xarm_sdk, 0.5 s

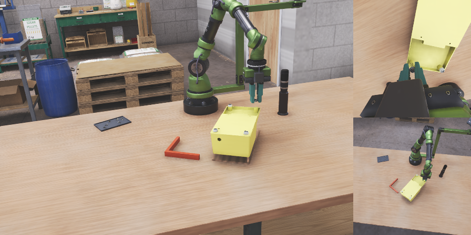R 360 122 153, 0 -1 -100, -18 -98 1, 16. Camera 1510 -410 604, -91 17 -38, 21 97 -7
arm.set_servo_cartesian([360.4, 121.6, 152.8, 179.3, -0.2, -10.2])
arm.set_gripper_position(148)

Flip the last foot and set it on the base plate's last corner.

arm.set_servo_cartesian([359.6, 126.1, 149.1, 179.6, -0.2, -9.5])
arm.set_gripper_position(123)
